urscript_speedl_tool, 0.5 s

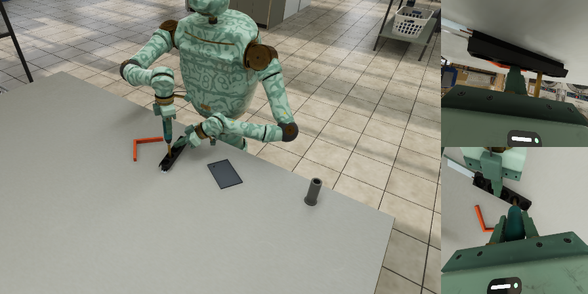R -186 690 952, 0 100 0, 38 0 -92, 32. L -166 816 1010, -81 58 6, -7 0 -100, 0. Base. Camera 866, 2 63 77, 100 -3 0

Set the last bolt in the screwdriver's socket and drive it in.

speedl(in_tool([-0.001, 0.001, -0.013, 0.00, 0.00, 0.00]), a=5) # right
rq_move(204) # right
speedl(in_tool([0.000, 0.000, 0.000, 0.00, 0.00, 0.00]), a=5) # left
rq_move(255) # left
set_base([0.000, 0.000, 0.000])
